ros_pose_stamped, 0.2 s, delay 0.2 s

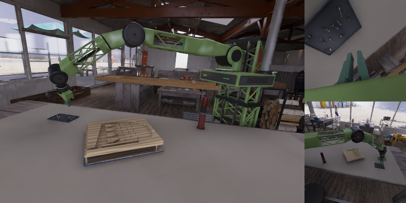R 1130 -183 69, -7 -48 -88, 60 -72 35, 12. Base. Camera 946 877 379, -34 -90 -26, -94 33 5
pose: {position: {x: 1.1305, y: -0.1833, z: 0.0687}, orientation: {x: 0.922, y: 0.297, z: -0.108, w: 0.223}}
gripper: {position: 0.0122}
base: {forward: 0.0000, left: 0.0000, turn_left: 0.000}

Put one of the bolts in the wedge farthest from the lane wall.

pose: {position: {x: 1.1301, y: -0.1735, z: 0.0623}, orientation: {x: 0.852, y: 0.419, z: -0.139, w: 0.280}}
base: {forward: -0.0002, left: 0.0001, turn_left: 0.000}
